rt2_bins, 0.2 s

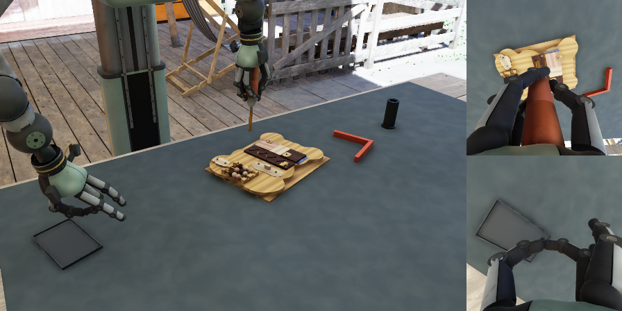R 541 -349 79, -7 28 -96, 54 82 20, 0, tips 0 -9 128, 23 77 145, 0 6 130, -23 86 142. L 400 185 204, 1 7 -100, 1 100 7, 27, tips 0 15 144, 23 0 146, 0 -30 147, -23 -1 146. Base. Camera 1332 -454 644, -74 45 -50, 52 85 0

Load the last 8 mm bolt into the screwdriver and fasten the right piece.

0 125 129 133 146 145 84 255 128 128 128 128 128 128 128 128 128 128 128 128 136 101 135 115 127 128 231 128 128 128 128 128 128 128 128 128 128 128 128 128 128 128
